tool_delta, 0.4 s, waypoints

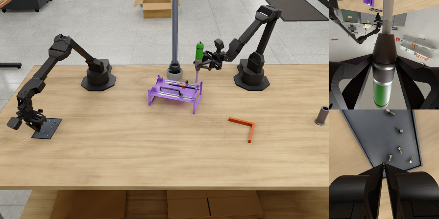R -626 931 998, 0 100 1, 91 1 -42, 2. L 162 727 1279, -89 -6 -44, 44 1 -90, 36. Camera 956, -1 63 78, 100 1 0

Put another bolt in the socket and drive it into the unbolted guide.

R541541442514500475498 L462438565515502499490
